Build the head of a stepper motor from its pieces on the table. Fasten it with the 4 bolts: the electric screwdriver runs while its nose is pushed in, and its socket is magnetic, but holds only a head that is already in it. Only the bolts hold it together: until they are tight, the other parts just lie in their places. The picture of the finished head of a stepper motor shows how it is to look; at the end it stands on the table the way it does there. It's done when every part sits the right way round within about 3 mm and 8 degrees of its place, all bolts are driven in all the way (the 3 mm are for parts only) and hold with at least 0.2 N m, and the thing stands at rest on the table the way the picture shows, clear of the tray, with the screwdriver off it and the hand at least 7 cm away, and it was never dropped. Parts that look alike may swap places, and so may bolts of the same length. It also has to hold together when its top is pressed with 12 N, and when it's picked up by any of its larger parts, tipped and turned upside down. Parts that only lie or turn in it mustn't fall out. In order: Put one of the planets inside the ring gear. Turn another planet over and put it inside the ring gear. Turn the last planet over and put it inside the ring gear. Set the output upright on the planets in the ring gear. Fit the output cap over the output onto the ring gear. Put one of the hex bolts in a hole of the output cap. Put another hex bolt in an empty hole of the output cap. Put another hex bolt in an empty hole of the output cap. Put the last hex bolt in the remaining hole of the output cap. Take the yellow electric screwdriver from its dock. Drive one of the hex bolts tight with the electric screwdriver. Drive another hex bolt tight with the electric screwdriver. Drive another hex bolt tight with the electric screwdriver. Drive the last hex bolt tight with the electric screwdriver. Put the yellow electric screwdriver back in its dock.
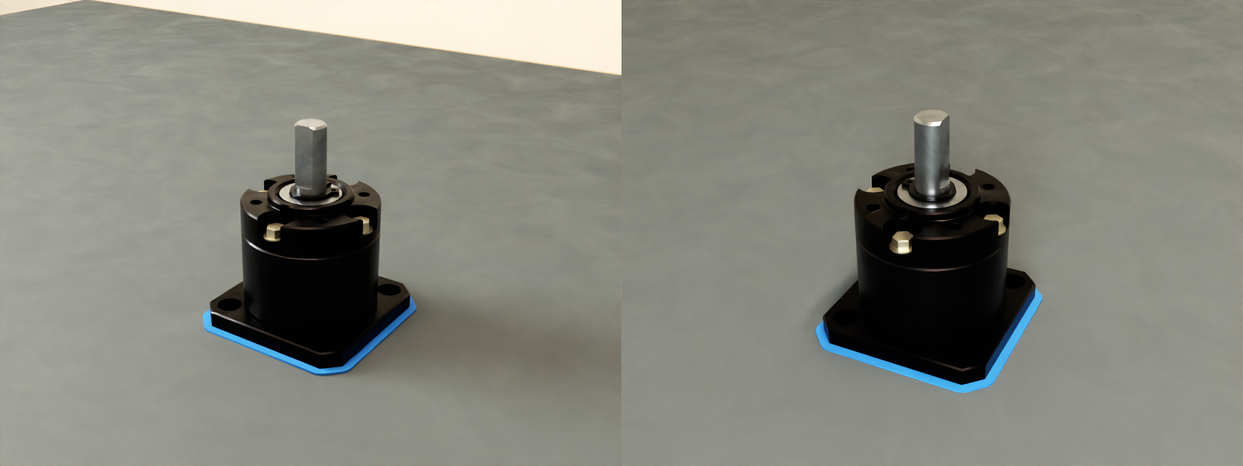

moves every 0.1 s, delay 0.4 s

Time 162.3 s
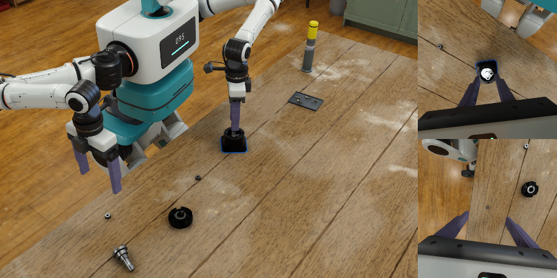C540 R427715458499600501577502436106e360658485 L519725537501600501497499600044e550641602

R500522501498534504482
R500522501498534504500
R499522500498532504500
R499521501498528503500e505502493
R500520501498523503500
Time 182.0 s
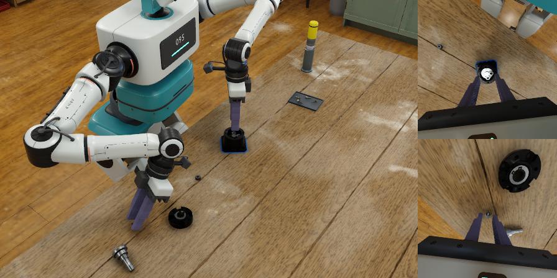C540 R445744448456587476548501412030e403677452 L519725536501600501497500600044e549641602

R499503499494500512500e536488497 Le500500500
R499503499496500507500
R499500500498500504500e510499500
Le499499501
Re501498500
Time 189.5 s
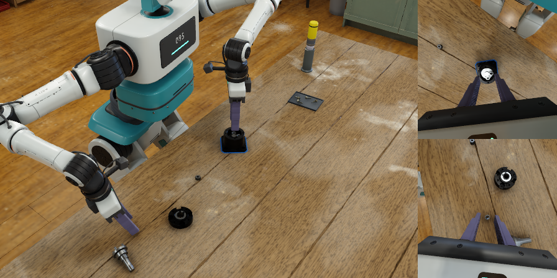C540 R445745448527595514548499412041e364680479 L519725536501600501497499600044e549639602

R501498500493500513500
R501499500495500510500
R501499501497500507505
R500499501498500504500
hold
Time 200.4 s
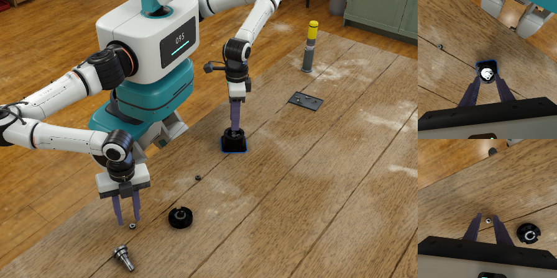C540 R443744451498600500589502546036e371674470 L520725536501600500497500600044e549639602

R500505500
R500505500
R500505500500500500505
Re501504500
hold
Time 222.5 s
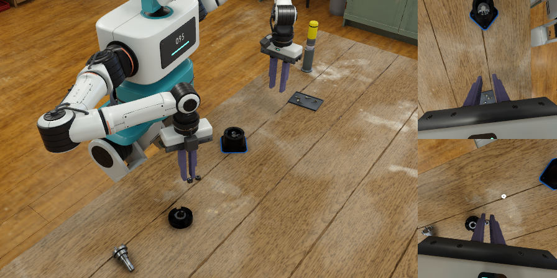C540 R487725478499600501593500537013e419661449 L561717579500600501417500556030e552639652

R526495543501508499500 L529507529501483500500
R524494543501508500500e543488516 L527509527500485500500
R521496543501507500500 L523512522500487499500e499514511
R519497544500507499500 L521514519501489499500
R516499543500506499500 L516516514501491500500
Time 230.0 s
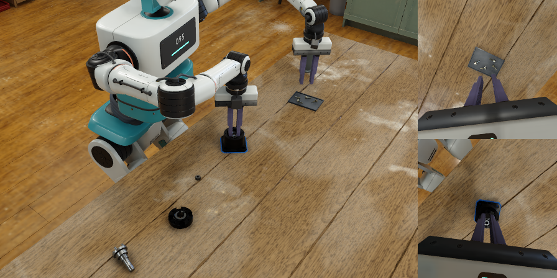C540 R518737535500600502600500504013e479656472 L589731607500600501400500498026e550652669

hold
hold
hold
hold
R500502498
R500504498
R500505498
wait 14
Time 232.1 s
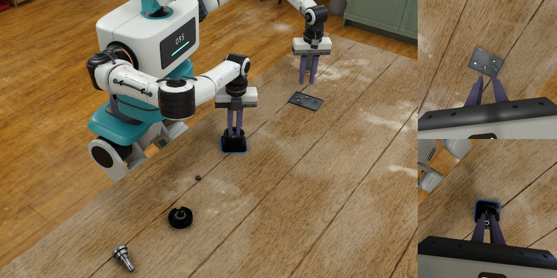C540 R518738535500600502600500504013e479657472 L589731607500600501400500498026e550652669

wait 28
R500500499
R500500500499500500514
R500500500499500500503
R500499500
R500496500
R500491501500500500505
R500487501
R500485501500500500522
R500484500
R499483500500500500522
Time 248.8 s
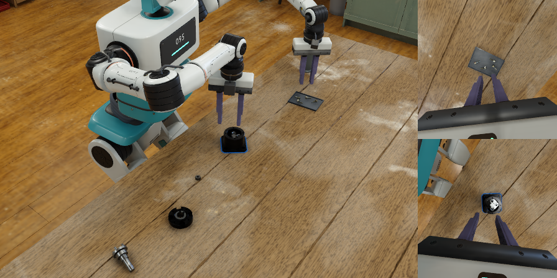C540 R511720526498600501597502476048e469648466 L589731607500600501400500498026e550652669

R474513464496533503500
R478516470496529503500 L500500500
R482520476496525503500
R487524482497521502500
R491525486497516501500
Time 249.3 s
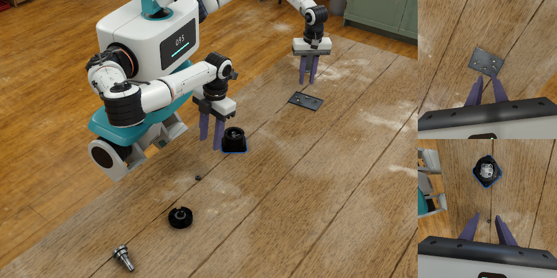C540 R496725504492600499561504421050e447651455 L589731607500600501400500498026e549653669

R494524491498513501500
R497522496498510501500e502505499
R499517498499506500500
R500512500499503500500
R500507500
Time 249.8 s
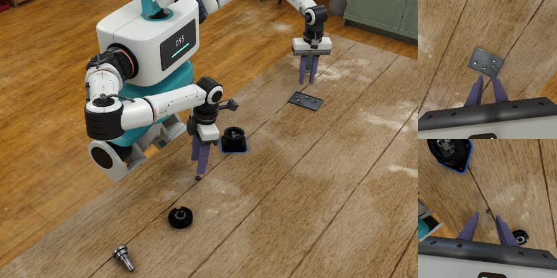C540 R489737495488599498527501404050e439657451 L589731607500600501400500498026e549653669

R500502500
hold
hold
hold
hold
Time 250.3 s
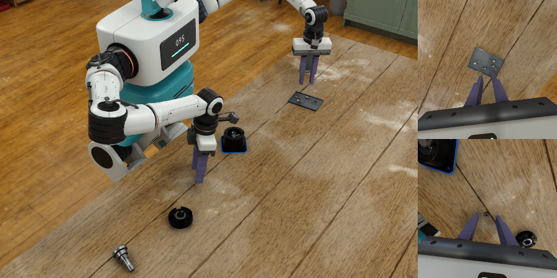C540 R489743495487599497521500402050e441658451 L589731607500600501400500498026e550653669

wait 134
R500500500500500500496
R501500501500497500500
R502500502499492502487
R502499503497485504500
R502499503496480505486
R502500503497478506500
R502501502497478506500
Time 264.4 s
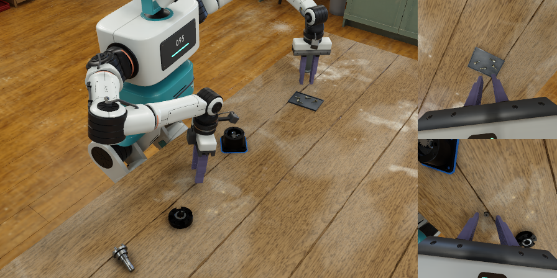C540 R489743495487599496524499403050e443658452 L589731607500600501400500498026e549653669

R501503500497481506500
R500504499498485505500
R499504500499490504500e510498505
R499504500499495502500
R500505500
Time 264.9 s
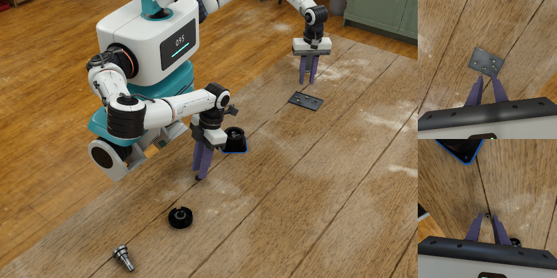C540 R490743496481597484559498419030e454657456 L589731607500600501400500498026e550653669

R500506500500499500479
R500504500
hold
hold
hold
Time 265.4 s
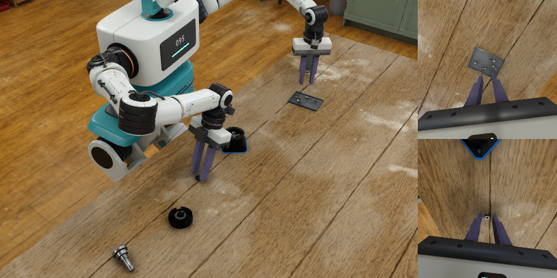C540 R490746496478595479569500427030e458657457 L589731607500600501400500498026e549653669

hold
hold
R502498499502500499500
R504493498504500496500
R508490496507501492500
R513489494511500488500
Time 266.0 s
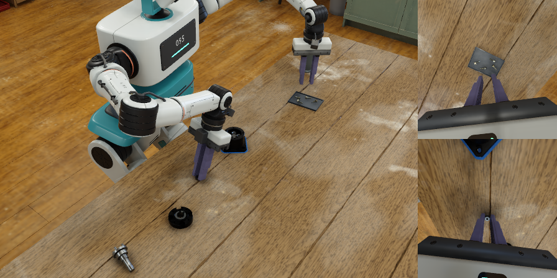C540 R490746496479595479569500428016e458658457 L589731607500600501400500498026e549653669

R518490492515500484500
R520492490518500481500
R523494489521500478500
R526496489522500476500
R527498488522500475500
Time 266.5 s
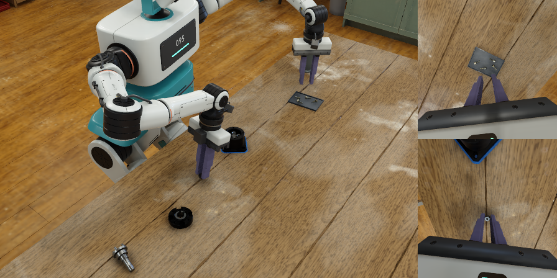C540 R494742494493600493569500428017e441659451 L589731607500600501400500498026e549653669

R526500487523500475500
R525502486522500476500
R524503487521500477500
R521505489519501480500
R518508490516501482500e504512500
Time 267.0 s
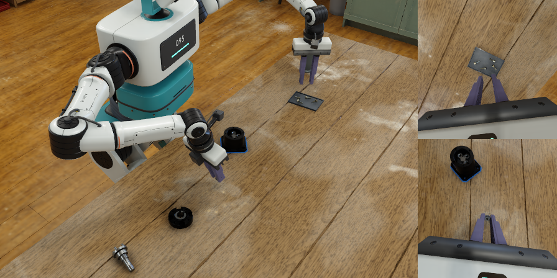C540 R508740488534588532569500428016e411670450 L589731607500600501400500498026e549653669

R514509493511500486500
R510510496507501491515
R505507499504500495514
R502503500
R500500500500500499500
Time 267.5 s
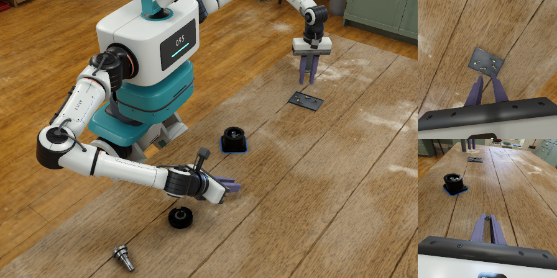C540 R519742481562553558569499427016e409677450 L589731607500600501400500498026e550652669

R500500501
R499500500499500502500
R499499500497500504500
R499498500493500507500
R500498501489500511500
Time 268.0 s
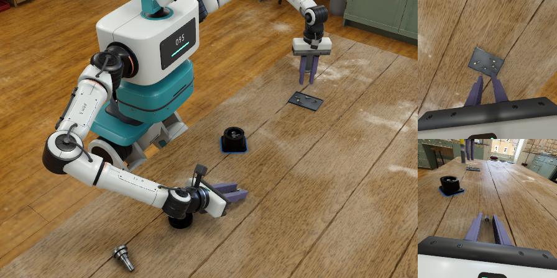C540 R521745481566546560568498427030e411680450 L589731607500600501400500498026e550652669

R500498502486500515500
R500498501483500519500
R500499500481500522500
R500500499478500524500e546471499
R499500499476500526500
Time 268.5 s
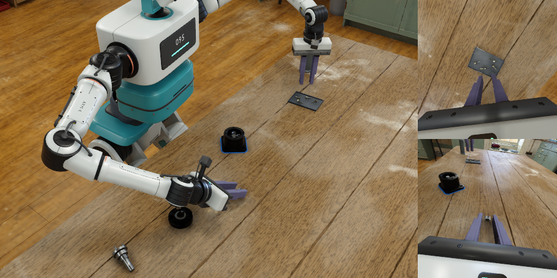C540 R521744481558561553569498427030e413674449 L589731607500600501400500498026e550652669

R499499497475501527500
R500500498474501527500
R499501499474500528500
R499501499475500527500
R500502500476500526500
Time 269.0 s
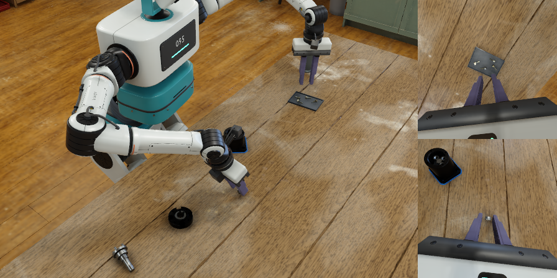C540 R521744481523595521569500428030e439659451 L589731607500600501400500498026e549653669

R499502501478500524500
R500502501480500522500
R500502501482499519500
R500502501485499516500
R499503500488500512500
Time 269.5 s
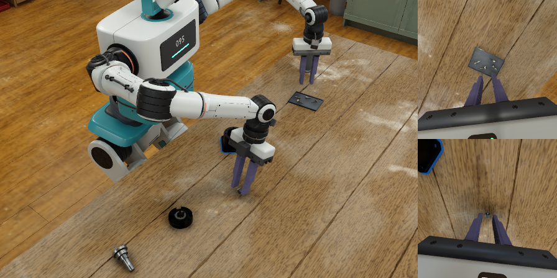C540 R520744480473593475569501427030e478654472 L589731607500600501400500498026e549653669

R499504500492500508500
R500502500496499504500
R500501500
hold
hold
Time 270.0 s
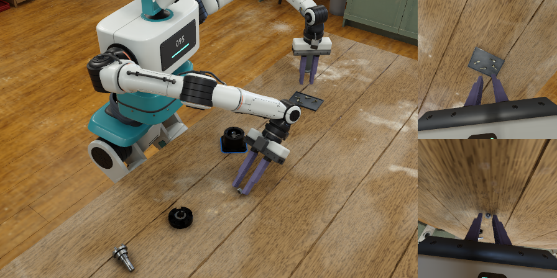C540 R520745480447570452568501427030e494664491 L589731607500600501400500498026e549653669

hold
hold
hold
hold
hold
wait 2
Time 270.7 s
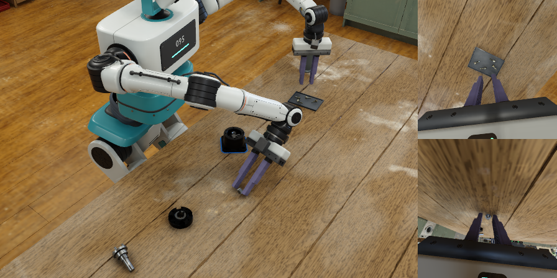C540 R520745480446568450569501428030e494665492 L589731607500600501400500498026e549653669

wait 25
R500500500500500500480
hold
hold
hold
hold
hold
R500499500501500499493
R500497500503500497500
R500495500505500494500
R500496499509500491500e484479478
R500497499513501487500
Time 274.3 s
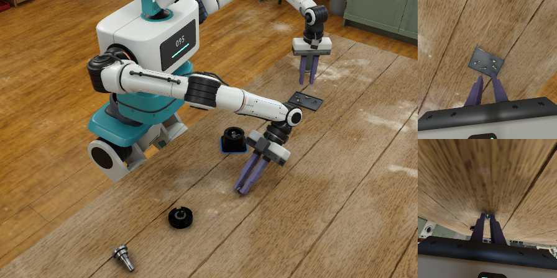C540 R520745480446568450569501428016e494665492 L589731607500600501400500498026e549653669

R500497499516501484500
R500498500518500481500
R500498500519500480500
R501499500520501479500
R501500500521501479500
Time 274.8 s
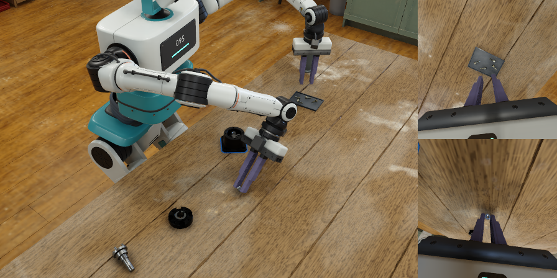C540 R520743480460584462569501428016e483654477 L589731607500600501400500498026e549653669

R500502500520500479500
R500504500519500480500
R499505500517500482500
R499504500515500484500e456516488
R499505500512500487500
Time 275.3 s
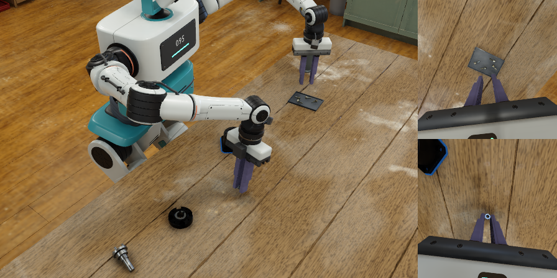C540 R520743480497600497569500428016e452654455 L589731607500600501400500498026e549653669

R500505500508500491500
R500505501505500495515
R500503500502500498514
hold
hold
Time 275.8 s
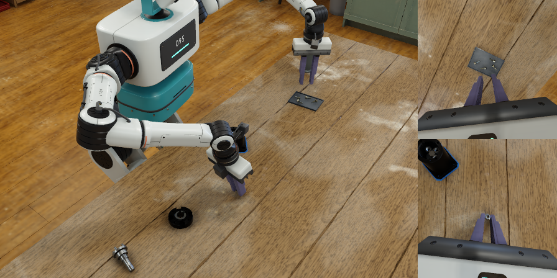C540 R520746480527593524569499428016e431663449 L589731607500600501400500498026e549653669

hold
R500500500
R500499500499500501503
R499496500497500503500
R498494499494500507511
R498494498490500512500
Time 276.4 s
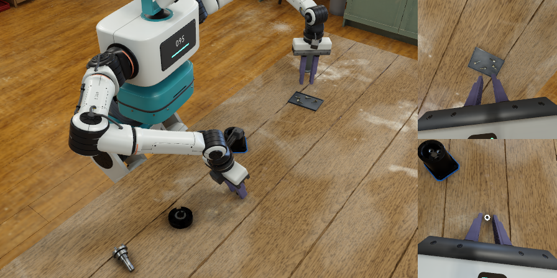C540 R520747480530592527569499428030e430664449 L589731607500600501400500498026e549653669

R498495497486500515508
R499496498485500516500
R500498499486500515500
R500499500488500512500
R500499501491500510500
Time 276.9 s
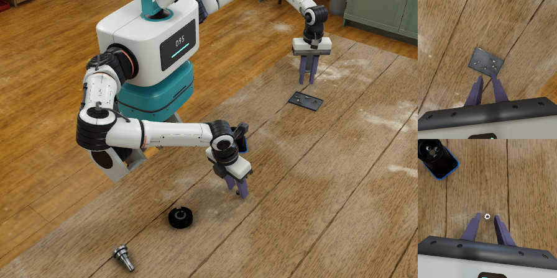C540 R519744479517597516569500428049e441658451 L589731607500600501400500498026e549653669

R501499501494500507500
R501499501496500504504
hold
hold
R500500500500500500500
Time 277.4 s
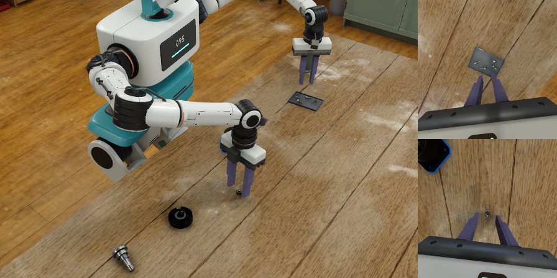C540 R519743479493600494569500428049e458653459 L589731607500600501400500498026e549653669

R500500500500500500504
R500500500500500500497
hold
hold
hold
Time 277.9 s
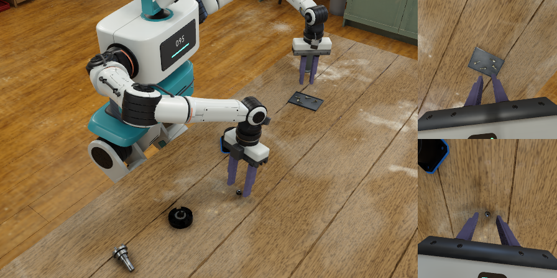C540 R519743479491599491569500428053e460653459 L589731607500600501400500498026e549653669

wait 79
R500500500500499500500
R499500500501494500500
R498500500502488501497
R498500500503480501507e498499498
R498500501503472501504
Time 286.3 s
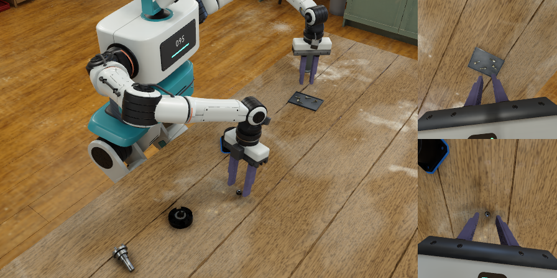C540 R519743479491599491569500428050e460653459 L589731607500600501400500498026e549653669

R498500501504467501500
R498500501505464501504
R498499500504463501500
R497499500504462501500
R497500501504462501500
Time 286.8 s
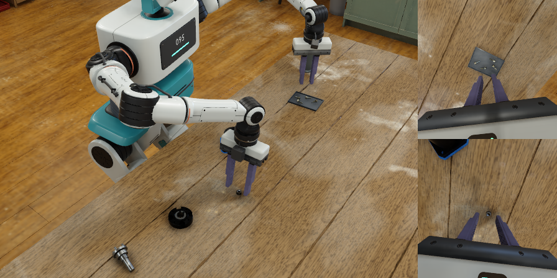C540 R518743479492599493591504458047e457653458 L589731607500600501400500498026e550652669

R498500501504462501495e495501498
R499500500503462500500
R499500500503462500500
R498502501503462500500
R499502501503462500500
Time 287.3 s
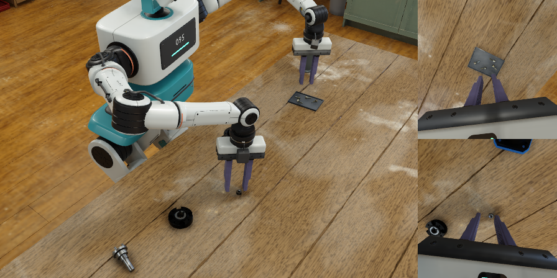C540 R517743479495600496596506528036e453655455 L589731607500600501400500498026e550652669

R499502501502463499500e496502498
R499502500502465499503
R500502500501470499500
R500503500501476499500
R500502501501482500500
